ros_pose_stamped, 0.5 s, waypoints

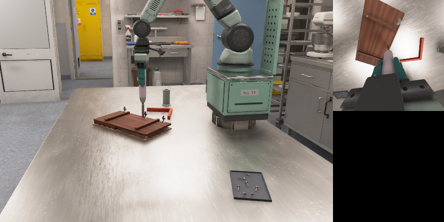R 410 -61 194, 0 0 -100, -24 -97 0, 32. Camera 513 1210 443, -16 -94 -29, -99 16 0
pose: {position: {x: 0.4103, y: -0.0605, z: 0.1939}, orientation: {x: 0.993, y: -0.120, z: 0.002, w: 0.002}}
gripper: {position: 0.0316}

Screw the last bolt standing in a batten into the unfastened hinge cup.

pose: {position: {x: 0.4107, y: -0.0606, z: 0.1941}, orientation: {x: 0.993, y: -0.120, z: 0.004, w: 0.004}}
gripper: {position: 0.0000}
